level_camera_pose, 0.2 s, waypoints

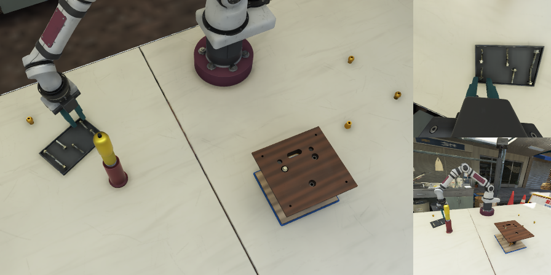R -344 976 608, 6 100 6, -69 9 -72, 19. Camera 1005, 0 87 49, 100 0 0
R414744402506600506431509428019

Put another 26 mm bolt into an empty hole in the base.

R414745403
